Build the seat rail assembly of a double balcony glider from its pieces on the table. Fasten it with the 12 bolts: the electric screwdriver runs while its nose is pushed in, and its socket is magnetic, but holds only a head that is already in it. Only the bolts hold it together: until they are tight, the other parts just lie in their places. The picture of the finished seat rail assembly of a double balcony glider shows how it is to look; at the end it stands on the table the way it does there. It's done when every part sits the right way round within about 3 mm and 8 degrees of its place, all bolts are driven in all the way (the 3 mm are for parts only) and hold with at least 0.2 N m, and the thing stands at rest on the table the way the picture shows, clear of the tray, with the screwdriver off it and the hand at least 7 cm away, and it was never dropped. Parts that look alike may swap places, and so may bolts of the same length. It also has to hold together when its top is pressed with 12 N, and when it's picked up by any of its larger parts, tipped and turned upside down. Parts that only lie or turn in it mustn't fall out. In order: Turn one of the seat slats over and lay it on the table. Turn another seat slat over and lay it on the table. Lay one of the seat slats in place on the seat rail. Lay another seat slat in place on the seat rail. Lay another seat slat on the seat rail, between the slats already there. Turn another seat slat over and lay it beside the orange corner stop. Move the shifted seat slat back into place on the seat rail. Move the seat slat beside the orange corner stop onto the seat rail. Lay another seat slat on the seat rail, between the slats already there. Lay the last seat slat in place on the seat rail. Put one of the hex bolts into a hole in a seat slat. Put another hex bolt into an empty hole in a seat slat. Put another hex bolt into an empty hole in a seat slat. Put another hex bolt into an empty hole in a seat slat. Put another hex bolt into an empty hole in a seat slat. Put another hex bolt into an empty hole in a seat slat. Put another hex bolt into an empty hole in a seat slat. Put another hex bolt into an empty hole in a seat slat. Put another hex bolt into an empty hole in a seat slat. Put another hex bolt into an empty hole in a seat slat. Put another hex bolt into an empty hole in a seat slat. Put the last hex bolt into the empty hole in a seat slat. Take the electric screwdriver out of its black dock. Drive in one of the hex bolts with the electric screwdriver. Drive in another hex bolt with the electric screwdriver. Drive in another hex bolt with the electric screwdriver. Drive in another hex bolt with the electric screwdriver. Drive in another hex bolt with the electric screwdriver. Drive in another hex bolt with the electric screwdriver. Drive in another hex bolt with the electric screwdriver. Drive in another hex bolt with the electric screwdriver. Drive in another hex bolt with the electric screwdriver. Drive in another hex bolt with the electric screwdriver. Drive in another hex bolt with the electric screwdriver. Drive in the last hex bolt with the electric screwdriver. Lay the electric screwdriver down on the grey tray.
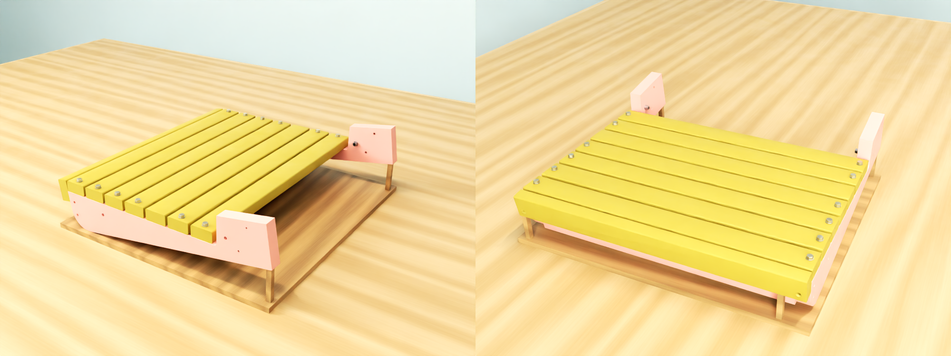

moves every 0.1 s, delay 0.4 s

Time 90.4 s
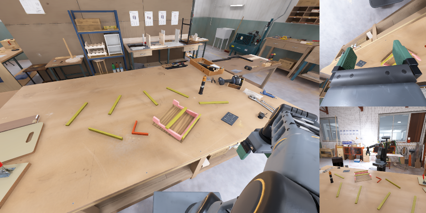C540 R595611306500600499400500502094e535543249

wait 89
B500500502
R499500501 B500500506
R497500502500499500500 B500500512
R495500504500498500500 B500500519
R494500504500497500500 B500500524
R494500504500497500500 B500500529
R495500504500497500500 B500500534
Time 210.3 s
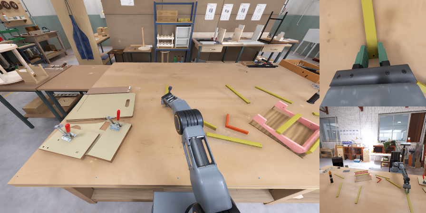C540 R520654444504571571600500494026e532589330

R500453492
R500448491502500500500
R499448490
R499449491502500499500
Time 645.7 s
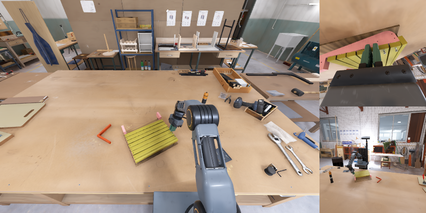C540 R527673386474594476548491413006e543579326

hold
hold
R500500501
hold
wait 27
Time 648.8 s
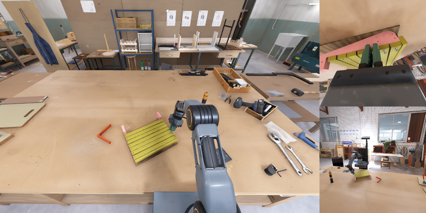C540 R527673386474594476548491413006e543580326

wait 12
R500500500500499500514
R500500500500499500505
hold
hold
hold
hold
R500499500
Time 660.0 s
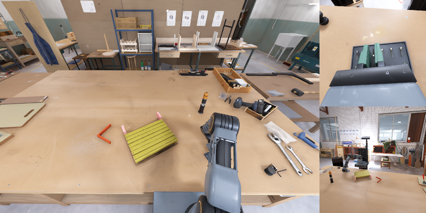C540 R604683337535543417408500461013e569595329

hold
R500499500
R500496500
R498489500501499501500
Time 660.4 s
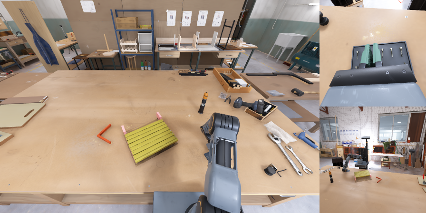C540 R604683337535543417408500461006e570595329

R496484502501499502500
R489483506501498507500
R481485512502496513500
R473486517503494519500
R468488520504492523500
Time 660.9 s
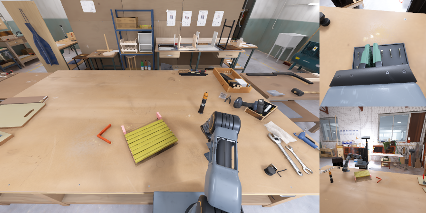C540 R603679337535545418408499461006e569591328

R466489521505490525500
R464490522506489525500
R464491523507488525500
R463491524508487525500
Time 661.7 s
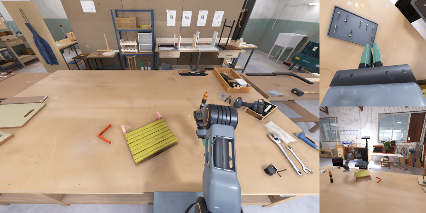C540 R577669354518573434439455435006e557577324

R461492526511482522500
R461492525512482521500
R461493525513482520500
R462495525513482519500
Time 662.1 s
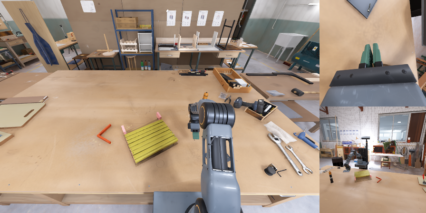C540 R562666364506584446469451419006e552574322

R463496525513482518500
R462496525514482517500
R462498525515482516500
R464501524514483515500
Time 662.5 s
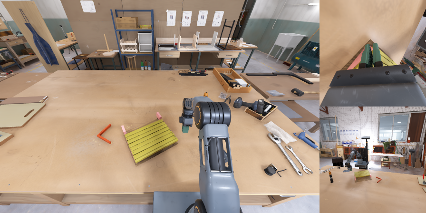C540 R543662377490593464512465407006e547572321

R470506520510488511500
R479510514506493506500
R488511508504497503500
R496509503
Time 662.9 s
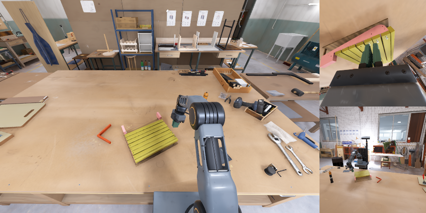C540 R528661386477595477539488409006e544573322

R499505500
hold
hold
hold
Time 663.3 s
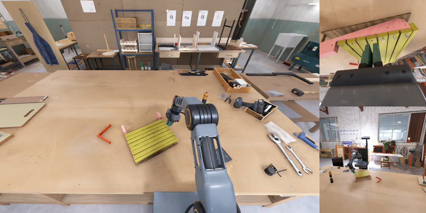C540 R520665391471594483549499413006e541578325

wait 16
R501501501
R503503501
R503505501
R503505501
R502504502500499500500
R502504502
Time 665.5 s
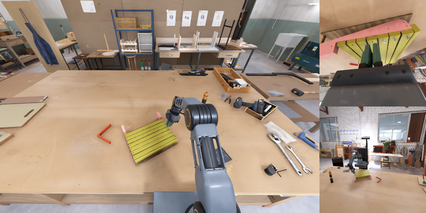C540 R521666391471594483548499412006e541578325

R502505501
R501505500
R501503500
R500502500
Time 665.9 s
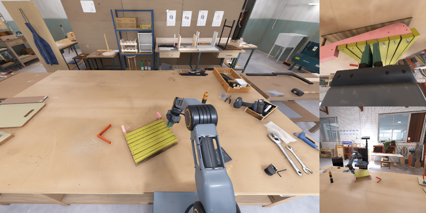C540 R522668392471594483549499413006e541579326

hold
R500501500
hold
R501501500
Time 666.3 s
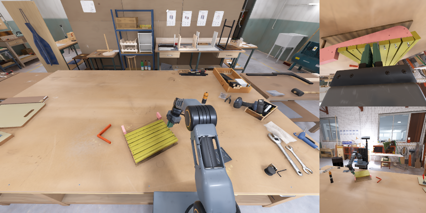C540 R522670392471594483549499413006e541581327

hold
R500501500
R500501500
R500501500
hold
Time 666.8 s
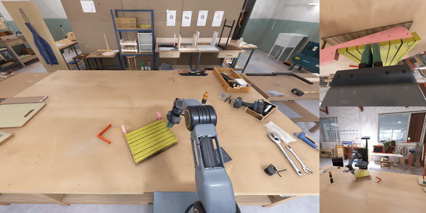C540 R522670392471594483549499413006e541581327

hold
R500501500
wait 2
R500501500
R500502500
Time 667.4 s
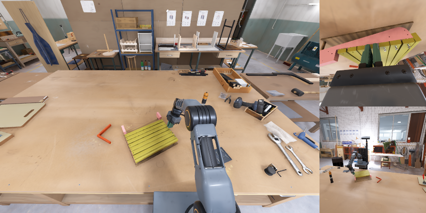C540 R522671392471594483549499413006e541581327

R501503501
R501503501
R501503500
R501503500
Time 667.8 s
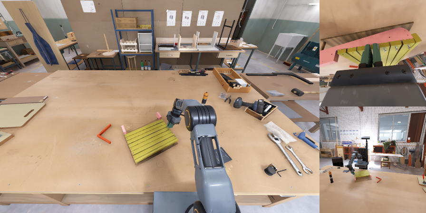C540 R522671392471594483549499413006e541582327

hold
hold
hold
hold
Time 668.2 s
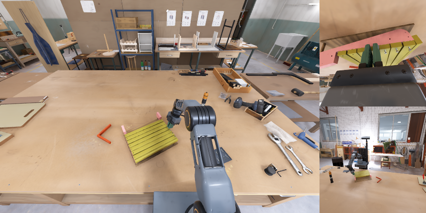C540 R523673392471594483549499413006e542582328

hold
hold
hold
hold
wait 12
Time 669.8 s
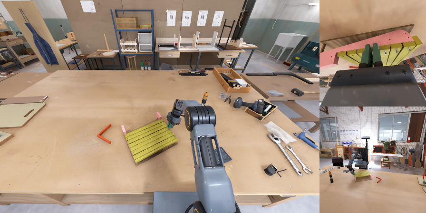C540 R523673392471594483549499413006e542582328

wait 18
R500500500500500500514
R500500500500500500505
hold
hold
hold
R500498501
R501494500499501500497
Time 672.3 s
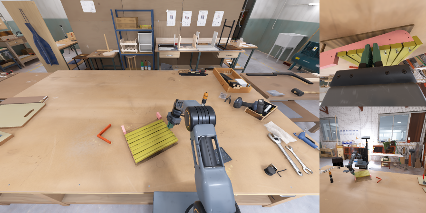C540 R523673392471594483549499413006e542582328

R505490497497503498500
R512488493495506496500
R520490488492510492500
R526493483488514489500
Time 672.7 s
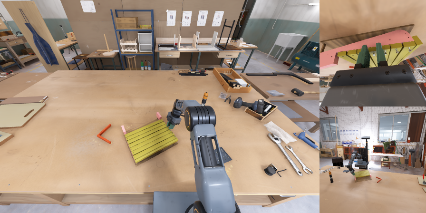C540 R523672393471594483549499413020e542582328

R530496482486517487500
R532498482485518485500
R532501481485518483500
R532502480486518483500
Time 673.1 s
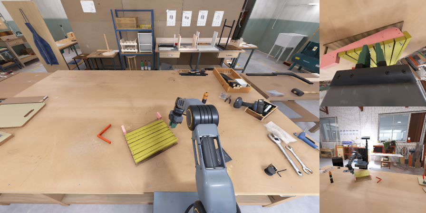C540 R529668389477594477538486408017e544579326

R533503480487518482500
R534503481487518481500
R534504481487518480500
R534505479488517479500
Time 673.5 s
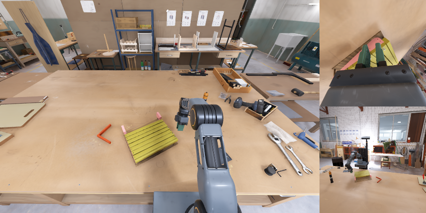C540 R541667381488592463511464407017e546579326

R534505478489517478500
R534505479490516477500
R534506480490515477500
R533506481491514477500
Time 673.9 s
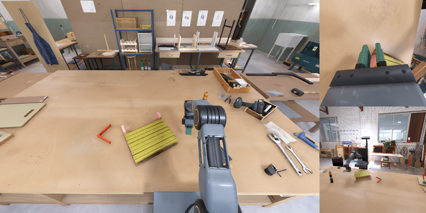C540 R558669372502584445469449420017e551582327

R532506482492513477500
R532506482492513476500
R531506482493512476500
R531506481494511476500
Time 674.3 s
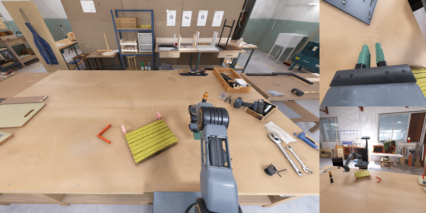C540 R571671364512573433438453437017e555584328

R530508481494509478500
R529510483495507480500
R525513487497505485500
R518514490498503491500
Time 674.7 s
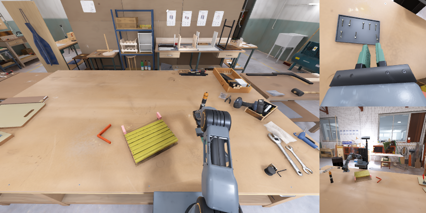C540 R585673355522559422414473456017e560590330

R510511494499501496500
R504508498
hold
hold
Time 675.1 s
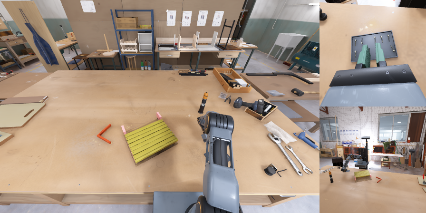C540 R598679348528545415405498468017e567598331

hold
hold
hold
hold
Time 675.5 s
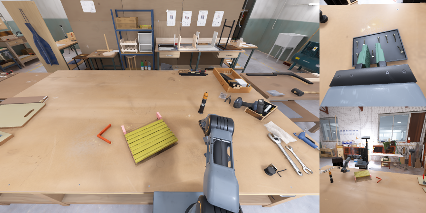C540 R600681347528544415405500469017e568600331

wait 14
R500501500500500500496
R501501501
R502501501
R502501501
R502502501
R501503500
R500504499
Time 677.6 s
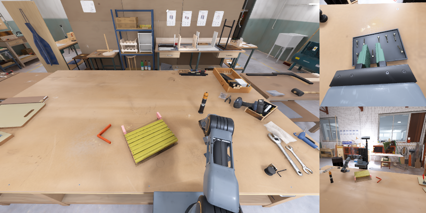C540 R600682347528544415405500469013e568600332

R500504500
R500503500
hold
R500501500
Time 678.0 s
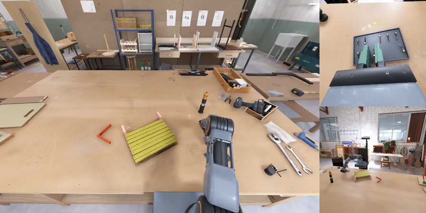C540 R601683347528544415405500469013e568601332

hold
hold
hold
hold
hold
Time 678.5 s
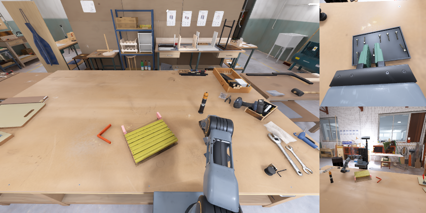C540 R601684347528544415405500469013e568602332

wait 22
R500501500500500500487
hold
hold
hold
hold
hold
R500500499
R500498499
R500493499
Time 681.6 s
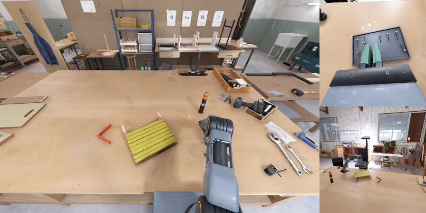C540 R601684347528544415405500469006e568602332

R498487500500500499500
R494484500501500498500
R484485498505500494500
R474487497509500489500
R465488496514500485500
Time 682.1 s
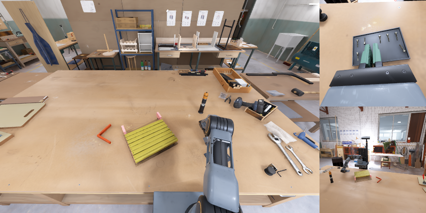C540 R600681347528544415405500469006e568599331

R460489496518500483500
R456490496520501482500
R455491496521502483500
R454492496522503485500
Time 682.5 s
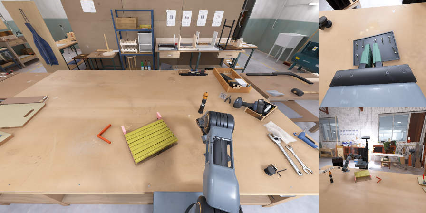C540 R592675346534548419406515469006e560587329

R453492496522504487500
R453492495522504489500
R453493494522505491500
R452493494522505493500
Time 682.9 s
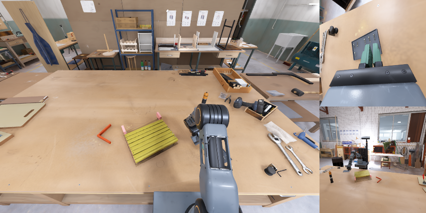C540 R573671344548560436414548480006e545573322

R451493496522506494500
R451493496522507496500
R452494496522507498500
R452495496521508499500
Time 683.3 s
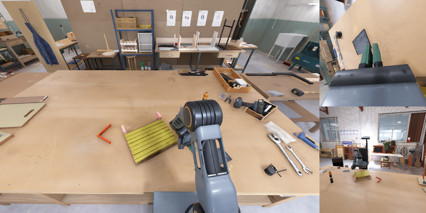C540 R552668342556570455423564504006e533564313

R451495496521509501500
R450495497520509502500
R450495497520509504500
R450495497519510505500
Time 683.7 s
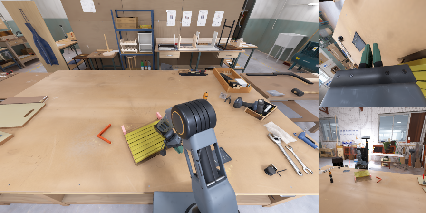C540 R531665340557578474429562533006e523559304

R450495496518511507500
R449496495517511508500
R449497495516511509500
R450498495515511510500
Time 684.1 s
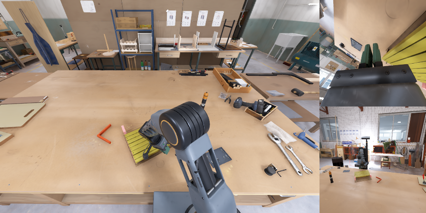C540 R510663338552585492434546559006e516557296

R451499496513511510500
R453501496510509509500
R459504497508507508500
R469507497505505505500
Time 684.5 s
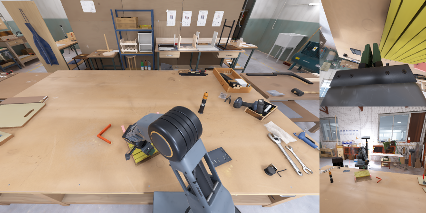C540 R488661336541591507441521578006e510557291

R480509498502502503500
R490509499
R497507500
R500504500500500500500
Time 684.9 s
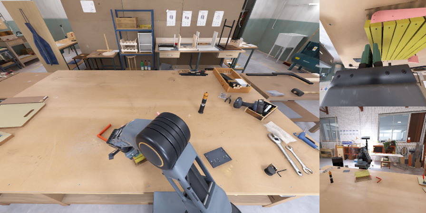C540 R470662334532593515450503586006e505559289

R501501500
hold
hold
hold
